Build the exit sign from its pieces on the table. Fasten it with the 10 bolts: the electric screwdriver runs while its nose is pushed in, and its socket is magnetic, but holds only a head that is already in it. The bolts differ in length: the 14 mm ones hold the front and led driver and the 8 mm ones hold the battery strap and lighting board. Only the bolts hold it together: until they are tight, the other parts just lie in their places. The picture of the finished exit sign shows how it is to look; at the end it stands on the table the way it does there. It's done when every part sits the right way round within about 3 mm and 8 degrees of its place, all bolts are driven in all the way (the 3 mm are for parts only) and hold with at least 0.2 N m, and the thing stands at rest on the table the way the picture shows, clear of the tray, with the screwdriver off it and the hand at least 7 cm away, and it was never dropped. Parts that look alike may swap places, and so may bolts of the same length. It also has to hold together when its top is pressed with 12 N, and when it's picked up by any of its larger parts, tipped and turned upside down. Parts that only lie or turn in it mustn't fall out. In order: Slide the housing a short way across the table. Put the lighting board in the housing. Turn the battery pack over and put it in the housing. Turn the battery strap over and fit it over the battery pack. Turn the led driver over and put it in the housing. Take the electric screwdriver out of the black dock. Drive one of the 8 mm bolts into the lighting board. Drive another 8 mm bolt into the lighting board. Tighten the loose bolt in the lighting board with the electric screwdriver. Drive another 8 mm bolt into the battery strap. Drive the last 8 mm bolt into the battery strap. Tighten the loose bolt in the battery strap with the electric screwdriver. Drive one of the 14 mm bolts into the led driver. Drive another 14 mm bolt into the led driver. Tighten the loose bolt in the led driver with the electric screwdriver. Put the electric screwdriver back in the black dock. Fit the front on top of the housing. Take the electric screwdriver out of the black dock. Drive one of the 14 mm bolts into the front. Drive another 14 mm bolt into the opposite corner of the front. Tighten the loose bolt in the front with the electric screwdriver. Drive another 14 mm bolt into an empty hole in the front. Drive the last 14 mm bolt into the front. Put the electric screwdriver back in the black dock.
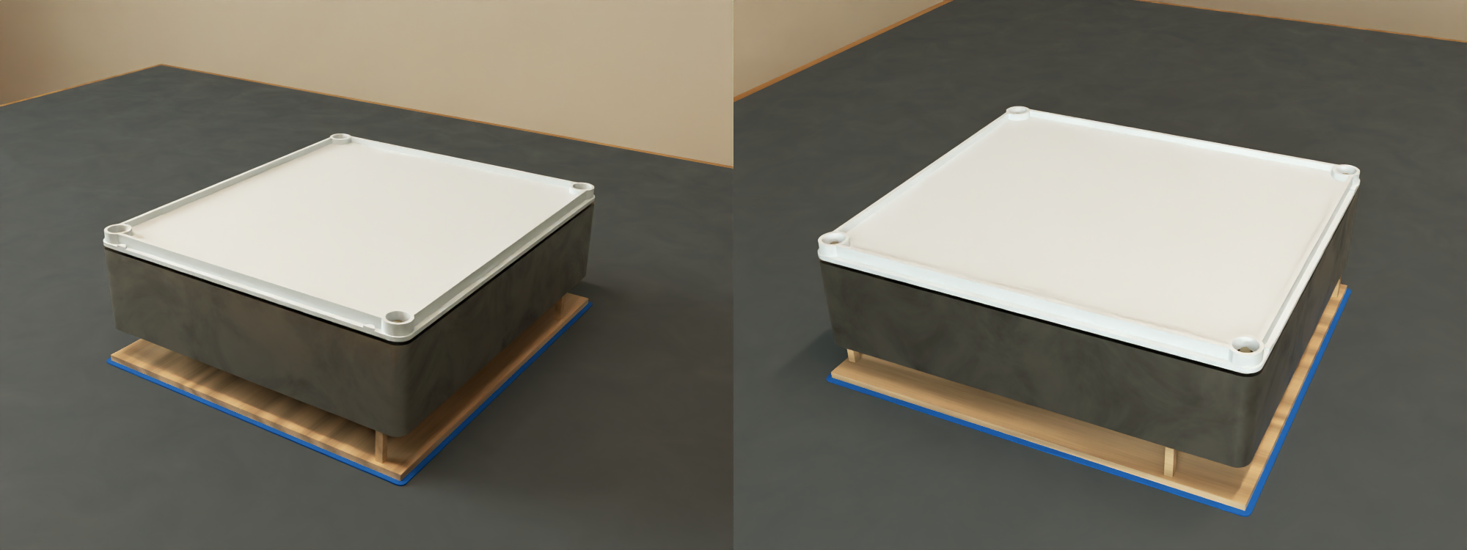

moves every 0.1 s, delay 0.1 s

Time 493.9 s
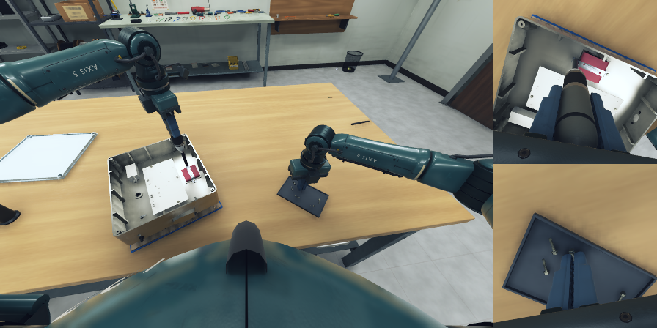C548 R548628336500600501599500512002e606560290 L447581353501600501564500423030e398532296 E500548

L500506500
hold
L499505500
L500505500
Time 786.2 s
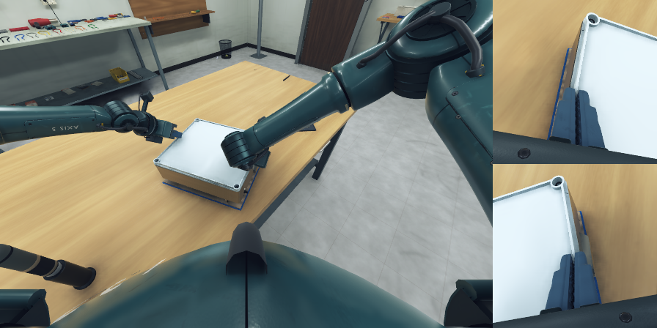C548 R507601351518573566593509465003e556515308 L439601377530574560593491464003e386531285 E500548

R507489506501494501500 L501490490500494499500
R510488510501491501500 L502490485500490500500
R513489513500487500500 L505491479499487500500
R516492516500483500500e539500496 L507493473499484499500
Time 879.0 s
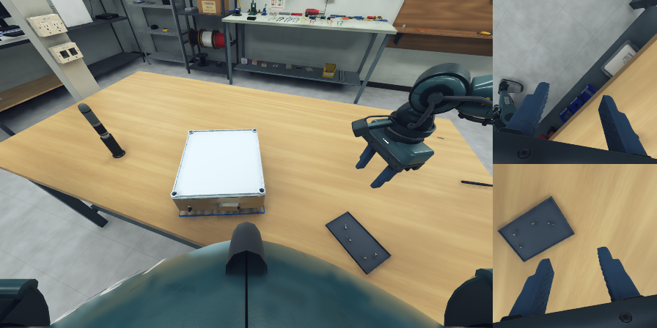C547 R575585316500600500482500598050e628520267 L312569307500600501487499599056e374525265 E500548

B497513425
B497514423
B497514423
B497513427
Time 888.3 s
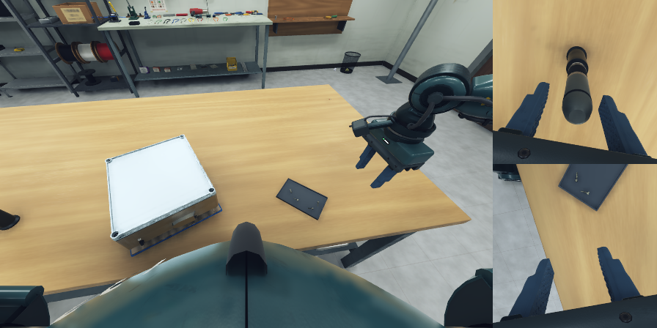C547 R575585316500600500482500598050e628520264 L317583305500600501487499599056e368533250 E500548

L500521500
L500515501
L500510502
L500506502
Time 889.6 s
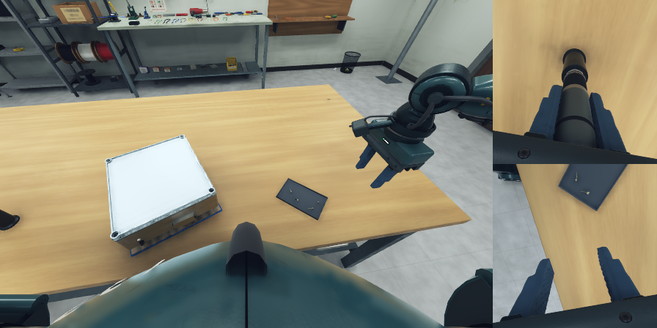C548 R575585316500600500482500598050e628520263 L317592306500600501487499599030e368535250 E500548

hold
hold
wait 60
R499501500500499500500 L500499498
R497504502500496500500 L500497498
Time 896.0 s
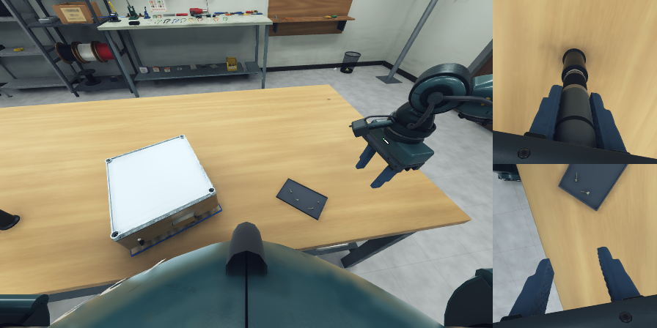C548 R575585316500600500482500598050e628520264 L317592306500600502487498599030e368535250 E500548

R493507504500491500495 L500493498
R487513507500485500500 L500488498
R482518511500479500489 L500482499
R477525514500472500500 L500477501
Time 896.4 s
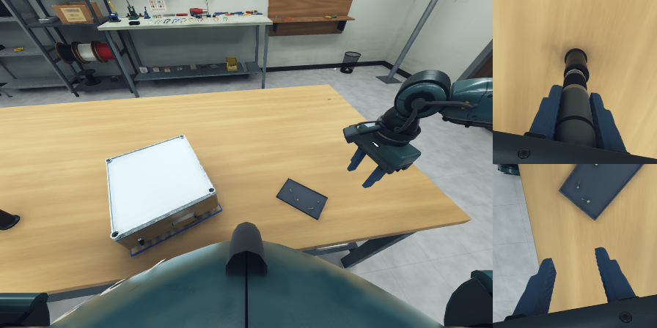C547 R571589319500600499467501594040e626520268 L317589306501600501487499599030e368535250 E500548

R473530516500468500492 L499474502
R471533517500465500500e475504536 L500471502
R470533519501463501493 L502468502500501500500
R469534520501463501500 L507465502500504500500
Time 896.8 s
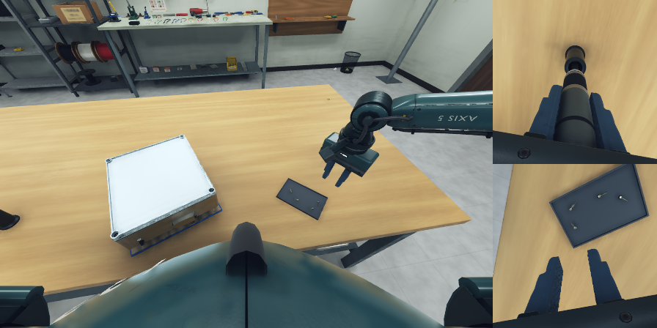C548 R560601325501600499427501568025e618521281 L317578306501600501487499599030e368533252 E500548

R469535521500464500493 L514465501500508500500
R471534521500465500500 L522469501500513500500
R473530519501467501495e470515525 L531474502500518499500
R477525514501471501500 L541480502500523499500
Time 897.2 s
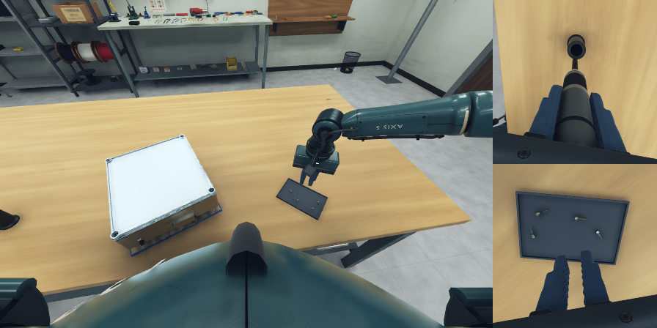C548 R547616334501600499403501523011e605528295 L324564307500600501501499600030e368530250 E500548

R481519510501477500500 L548484503500527499500
R486514506500485500500 L552487503500530499500
R491508505500491500500 L551487504500530499500
L545490503500526500500
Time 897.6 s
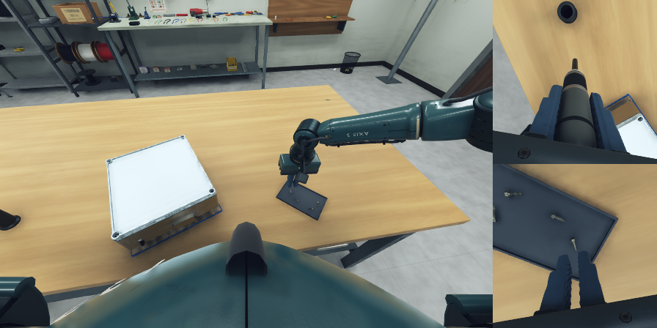C548 R539624338501600499400501493010e595533302 L344558308500600500540500592030e367532243 E500548

R500501500501499500500 L539492502500522499500
R500500500 L537493502500521499500
R500500500 L544492504500525499500e501495501
L551492505500528499500
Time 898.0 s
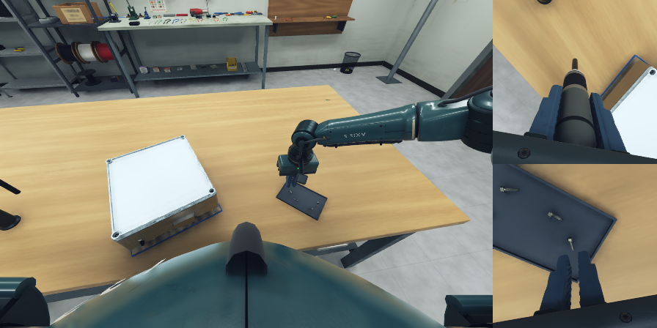C547 R539625338501600500400501491010e594534302 L360555309500600501567499574030e367533242 E500548

L555491505500530499500e502490507
L555492505500531500500
L555495505500531500500e504487512
L555499505499531499500
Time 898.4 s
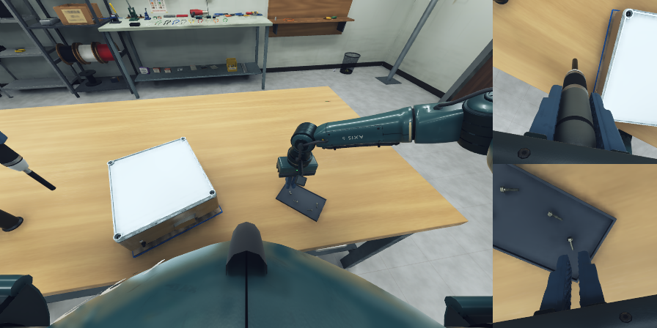C547 R539627338501600500400501491010e594535303 L383554311500600501592500538030e367531244 E500548

L554500505500531499500e506485516
L555503505500531499500
L553501504500530500500
L553500505500531500500
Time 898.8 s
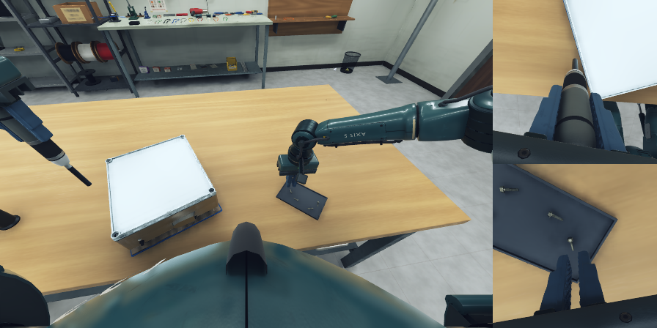C548 R539624338501600500400501491010e594534302 L405552313500600500600500494029e369523251 E500548

L553501505500531499500e513480525
L554502504500530499500
L552503502500529499500
L548503502500528499500
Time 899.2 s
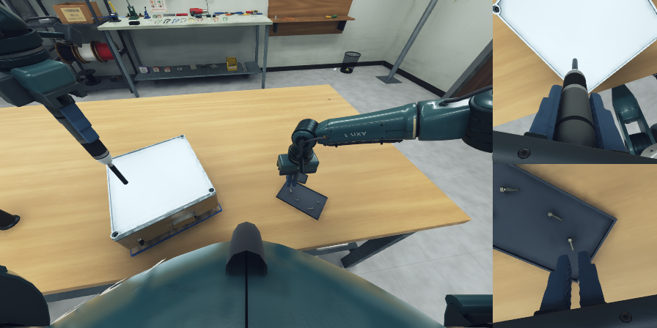C548 R539624338501600500400501491010e594534302 L427553315500600500588500452030e374515262 E500548

L541502503500524499500
L533500503500519500500e517487520
L523499502500514500500
L514498501500509500500
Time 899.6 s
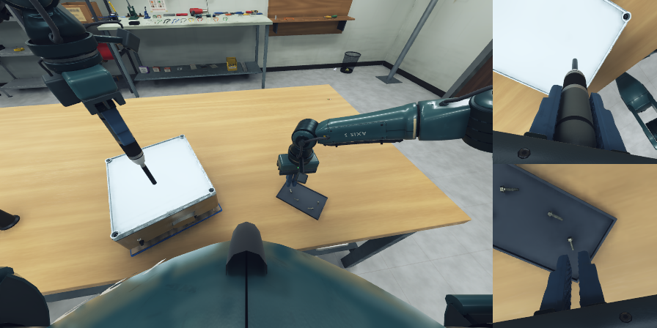C548 R539624338501600500400501491010e594533302 L443554315500600500568500427030e382510272 E500548

L507499501
hold
hold
hold
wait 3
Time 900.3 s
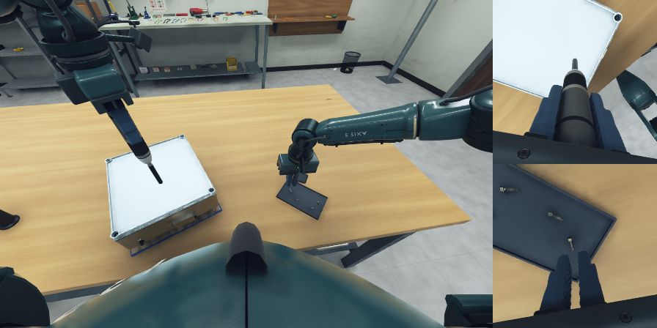C547 R539624338501600500400501491010e594533302 L446554316500600500564500423030e384508275 E500548

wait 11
R500501499
R501504498
R502509497
R502512496
R501513497
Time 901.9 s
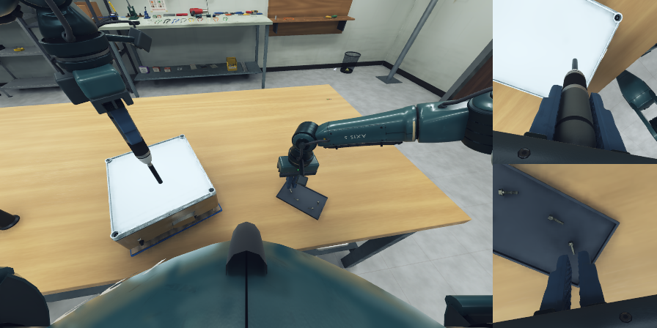C547 R539626337501600500400501491010e595534302 L446554316500600500564500423030e384508275 E500548

R500509498
R500505500
R500502500
R500501500
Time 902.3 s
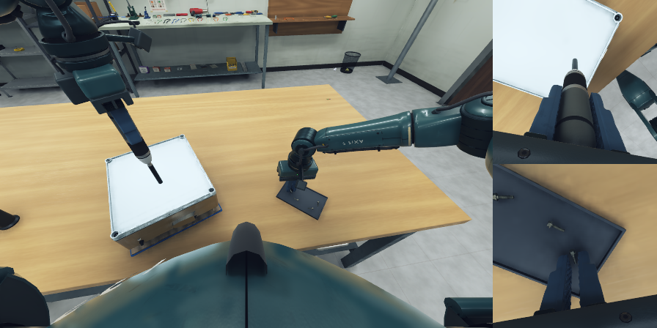C547 R539630337501600500400501491010e594536302 L446554316500600500564500423030e384508275 E500548

R500500500500499500490
hold
R500500500
hold
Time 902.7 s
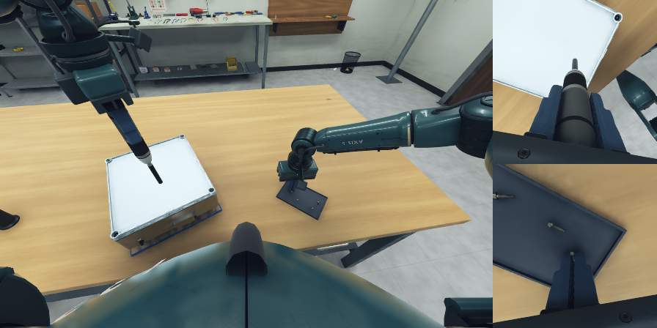C547 R539630337501600500400501490002e594537302 L446554316500600500564500423030e384508275 E500548

hold
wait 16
R500499500 L500498500500500499500
R499497500500501501500 L502494502500500498500
R497494500500503502500 L504491506500500495500
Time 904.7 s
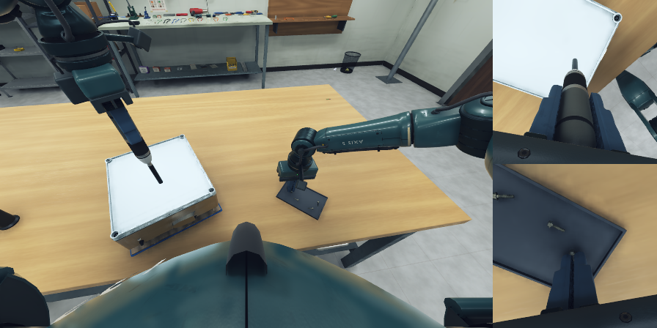C548 R539630337501600500400501491002e594537302 L446553316501600500564499423030e384508274 E500548

R493491501499507503500 L507488513500500493500
R487489502499513505500 L509488521500500490500
R481488503498520508500e500496500 L513490528500500486500
R475488503496526511500 L515496532500500484500
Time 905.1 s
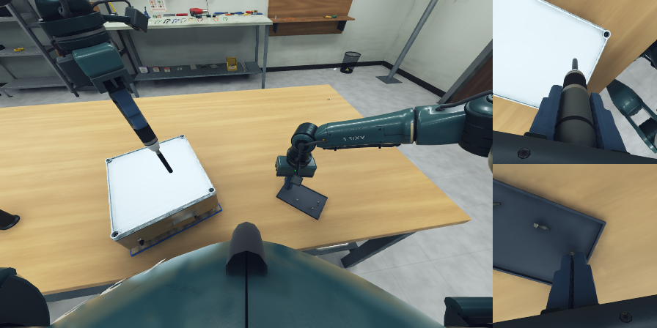C547 R535626337495600499400495505002e595536302 L449549323513599499563491423030e385509276 E500548

R469490504494531514500 L515507531501500483500
R464494504493535516500 L514520528501500482500
R462493505491537516500 L513530522500499481500
R462492505488537516500 L513537516500499482500
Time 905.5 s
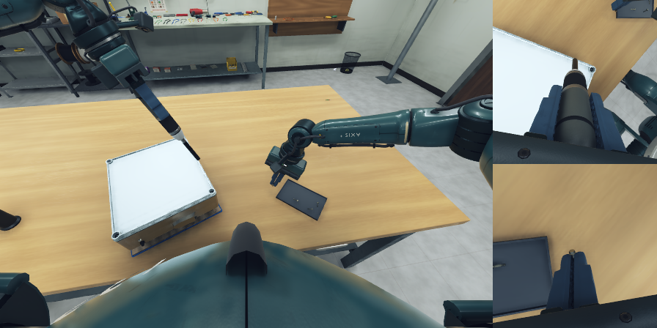C548 R522623339474596497416479550002e594539302 L455555335537593500559476423030e385515280 E500548

R464492506486537517500e496509502 L512540513501500483500
R465492505484536517500 L510540512501500485500e495526500
R465492505483533516500 L510536510500500487500
R466492505482530515500 L510530507500500490500
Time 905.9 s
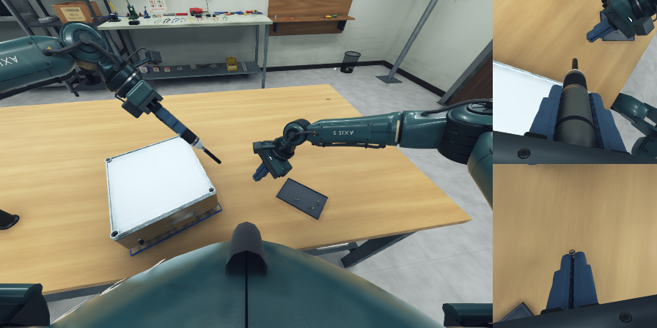C548 R507619341450587497459479589002e592542303 L460570341558582500552463423030e383526281 E500548

R472495503484525513500 L509525504500500494500
R478495503487520510500 L507517503500500496500
R485496502491513507500 L506509501
R489498501494508504500 L504505500
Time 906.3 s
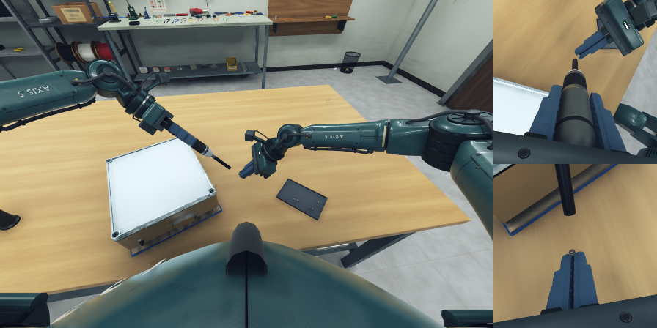C547 R496617343436577499494496600002e589546304 L463580343565576500549458423030e383532282 E500548

R495499500497504502500
R498499500
hold
hold
hold
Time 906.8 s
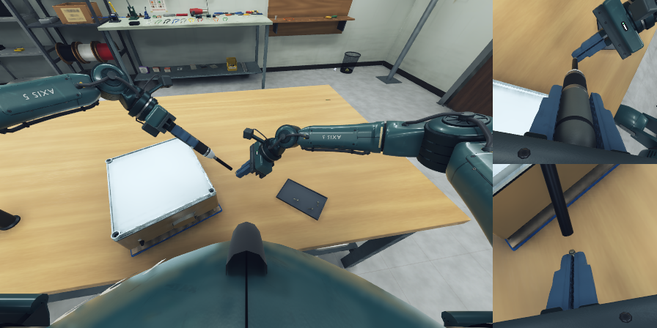C548 R494616343434575499499500600002e588548304 L464581343565576500549459423030e384533283 E500548

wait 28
L503502499
L505506499
L507507499
L507506499
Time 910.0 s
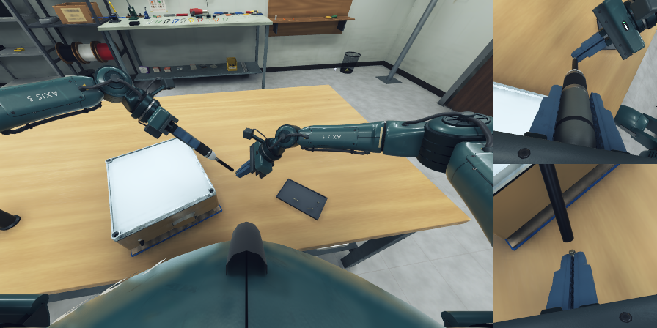C547 R494616343434575499499500600002e588548304 L466583343565576500549459423030e384533283 E500548

L506505499
L504504500
L501502501
R500499500 L499501500
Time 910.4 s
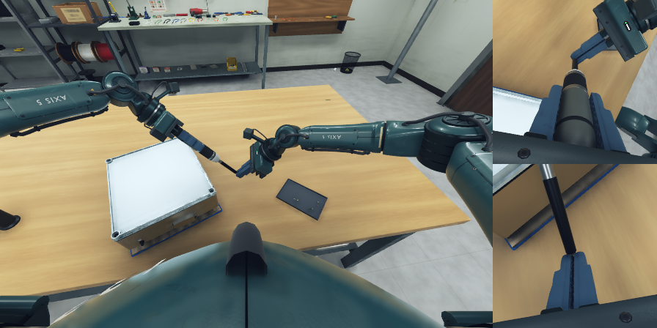C548 R494617343434575499499500600002e588548304 L468585343565576500549459423030e385534285 E500548

L499501499
L499502499
hold
L499501500
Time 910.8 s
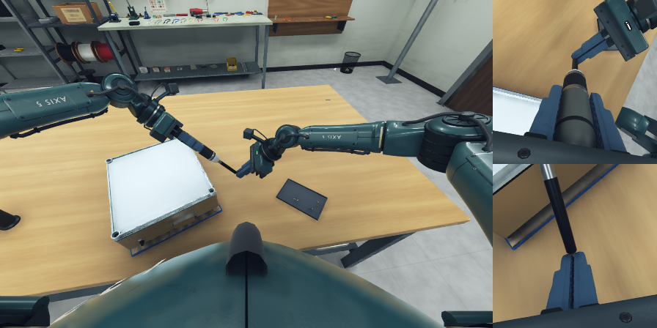C547 R494617343434575499499500600002e588547304 L467585342565576500549458423030e385534284 E500548

hold
hold
hold
R500499500500500501500
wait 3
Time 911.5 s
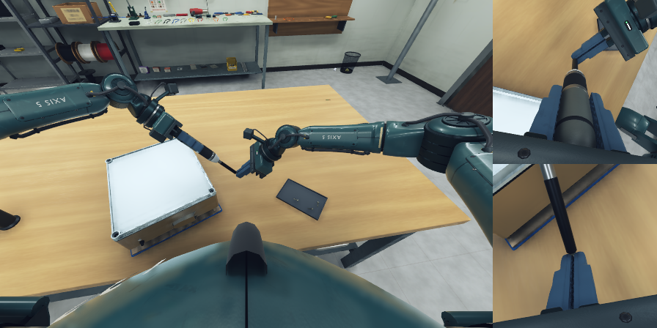C548 R494617343434575499499500600002e588548304 L467585343566576500549458423030e385535284 E500548

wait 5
L501500500
L501499500506506501500
L501499500514517501500
L501499500520524501500
L501499500522526501500
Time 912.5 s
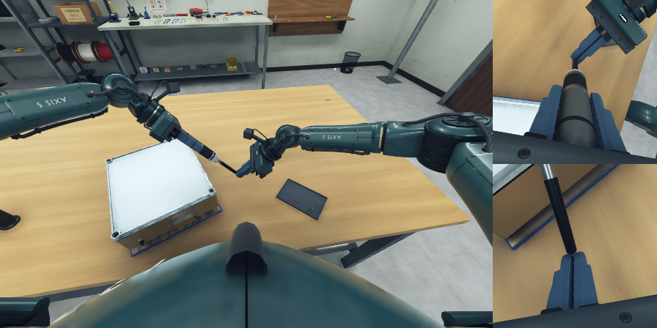C547 R494616343434575499499500600002e588548304 L467585343565576500536469412030e385535284 E500548

L501499499522525500500e500501500
L500500499522525500500
L500499500522526500500
L500500500522526501500
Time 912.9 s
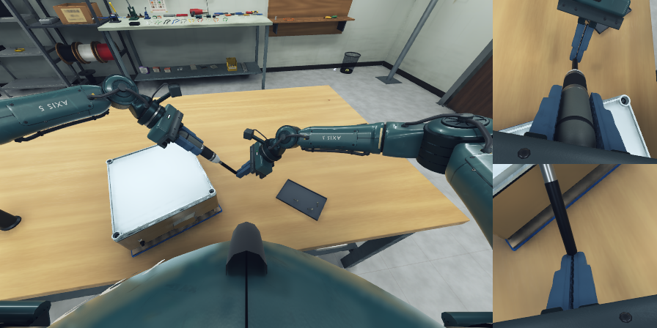C547 R494617343433575499499500600001e588548304 L468586342565576501501501400030e385537284 E500548

L500500501522526500500
L499499500522526500500
L499499501522526500500
L499499501522525501500
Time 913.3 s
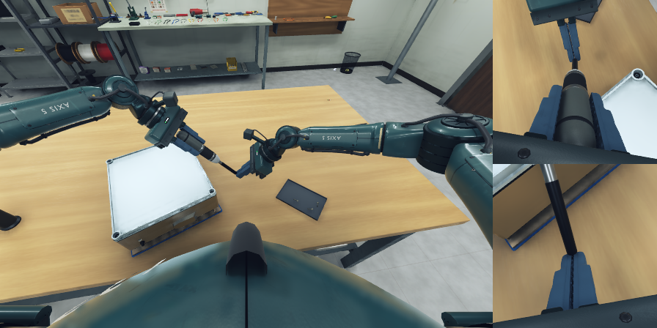C548 R494617343433575499499500600001e588548304 L468586342565576501464531412030e385540284 E500548

L500499501517519500500
hold
hold
L500499500
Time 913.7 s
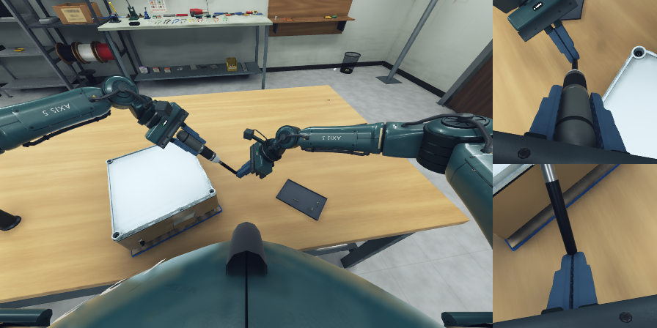C547 R494617343433575499499500600001e588548304 L468586343565576501446546429030e385542284 E500548

hold
L499499500501500500500
hold
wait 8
R500500499500500500514
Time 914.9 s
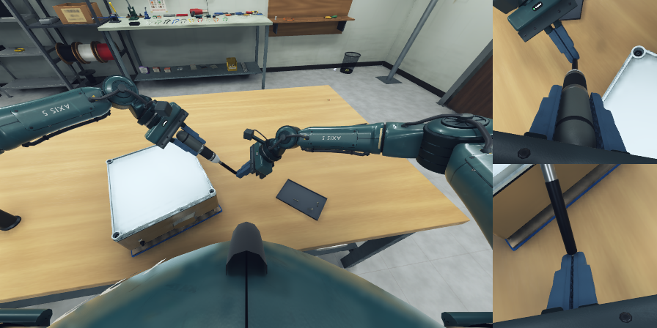C548 R494617343433575499499500600001e588548304 L467586343565576501446546430030e385542284 E500548

R500500499500500500509
R500500500
hold
hold
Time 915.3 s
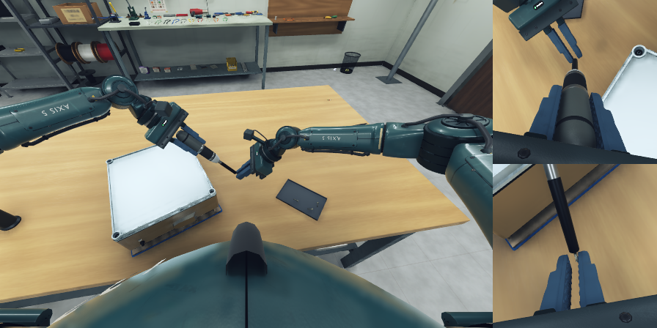C547 R494617343433575499499500600010e588548304 L467586343564577501446546430030e384542283 E500548

L500498499
hold
L499497500
L497495500
L494492500
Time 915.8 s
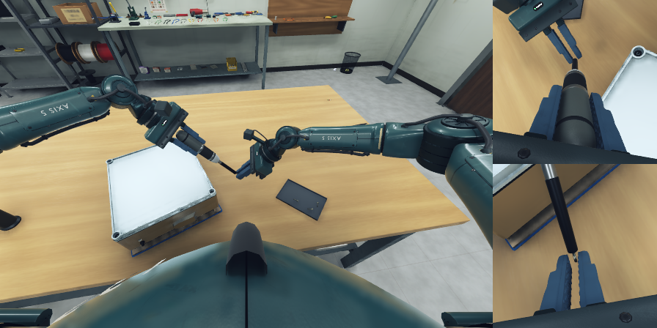C547 R494617343433575499499500600010e588548304 L467586342564577501446546430030e384541283 E500548

L493491499
L495492500
L497494501
hold
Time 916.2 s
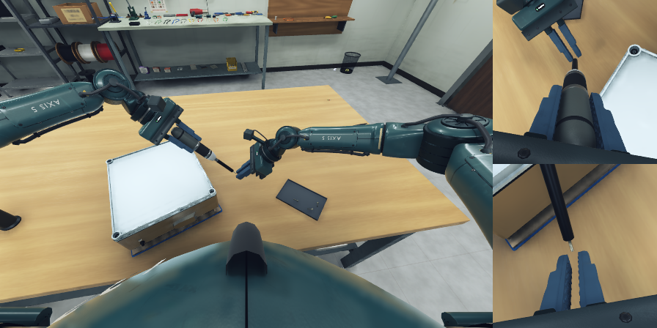C547 R494617343433575499499500600010e588548304 L465583342564576501446546429030e383540282 E500548

hold
hold
hold
hold
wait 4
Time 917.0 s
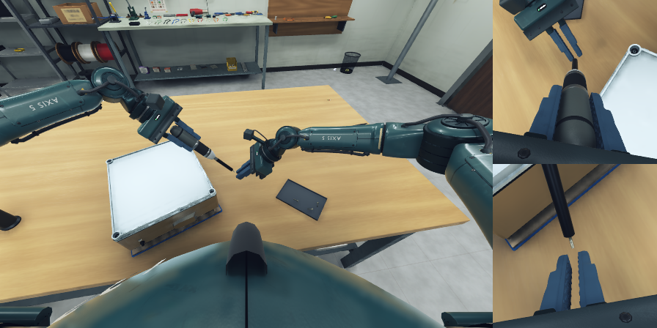C548 R494617343433575499499500600010e588548304 L465582343564577501446546430030e383540282 E500548

hold
hold
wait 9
R502499499499500499500 L499497499499499500500
R506497498498501499500 L497493499498498501500
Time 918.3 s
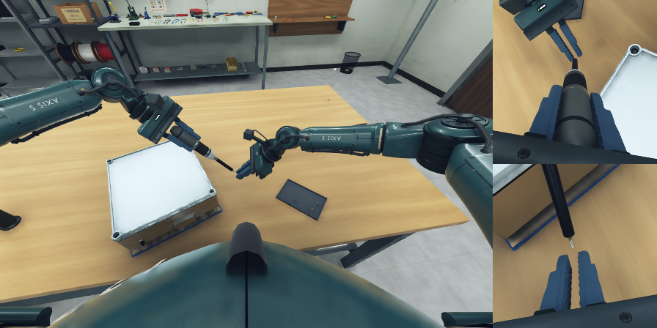C548 R494617343433575499499500600010e588548304 L465582343564577501446546430030e383540282 E500548

R513495497495505498500 L497486497496494503500
R521495495490510496500 L498478496492489506500
R530497492485515493500 L499468494489483509500
R537501487479520489500 L501459491485477512500
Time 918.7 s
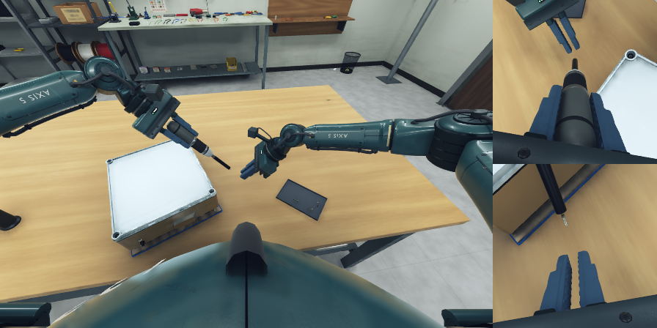C548 R499616342436577498507508599010e592545303 L464577342560580502451539422030e383537282 E500548

R543503485475526487500 L504455488484471514500
R547506483473531485500 L508455483483467516500e516459510
R549509482472534483500 L512461478484464517500
R549511481473535481500 L515470475486463517500
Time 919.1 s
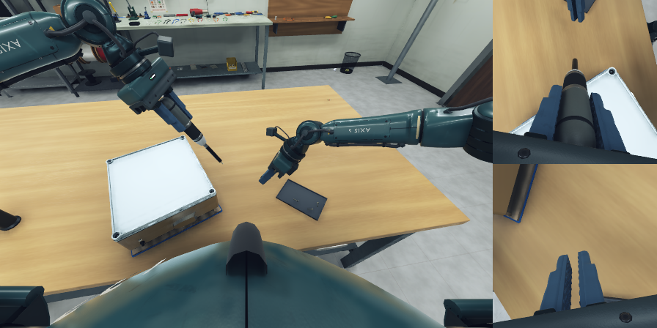C548 R516617336449585492544535583010e598536300 L465560337542591502481511403030e387523285 E500548

R550511481475536480500e511487492 L516483473488462517500
R550509480478537478500e515495489 L517495472490463517500
R550507482480537478500e517501488 L517506474493467515500e526475509
R547506483482536478500e516504488 L514515478496472512500
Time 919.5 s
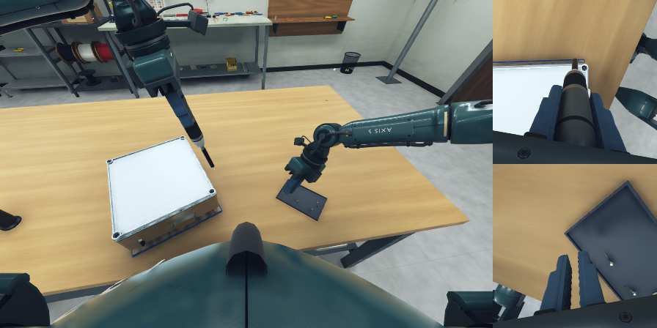C547 R537621328467593481587537533010e604531296 L472552326516599501533496406030e397509289 E500548

R542505485485532479500e514506489 L509519485498478509500
R535505487489527481500 L504520490498485506500
R526503490492521485500e506502494 L502515495499492504500
R517502493495514490500e505505495 L501509498e503502503
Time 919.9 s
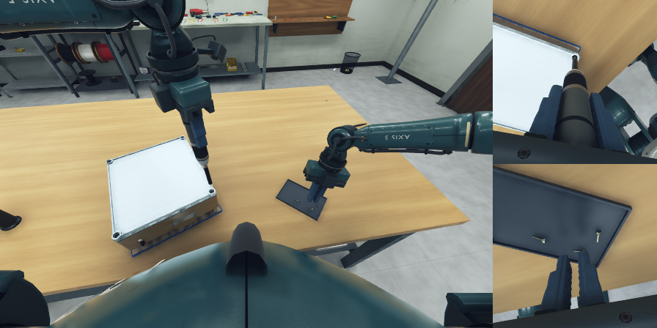C547 R555623321484595472598511483010e610533292 L476559318501600499562499422030e404504292 E500548

R509501496497508494500 L500504499
L500500500
hold
R500500500500500500500
